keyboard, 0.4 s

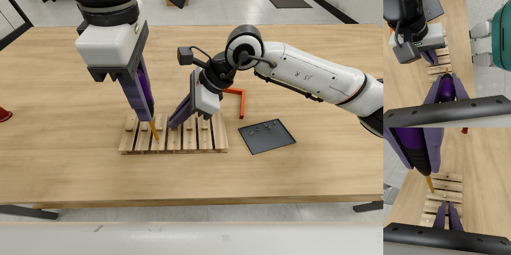R -52 359 275, -56 83 0, 0 0 100, 10. L -95 242 220, 0 100 1, 0 1 -100, 31. Base. Camera 417, 0 82 58, 100 0 0

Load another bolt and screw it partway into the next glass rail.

R> f2 L> x31
